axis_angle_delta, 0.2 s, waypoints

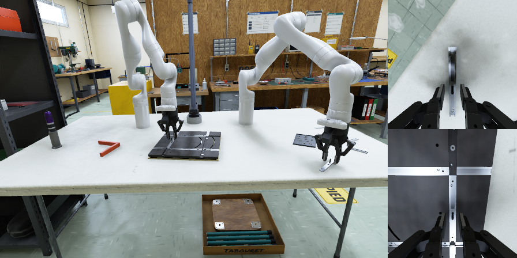R 376 -105 57, 0 0 -100, -14 -99 0, 24. L 616 541 34, 0 0 -100, -76 -66 0, 30. Camera 1373 41 430, -94 -3 -33, -2 100 -4

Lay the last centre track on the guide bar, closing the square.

right position: 0.0 -0.1 1.3
left position: 0.0 0.0 -0.8; rotation: 0.55 -0.78 -0.30 0.2
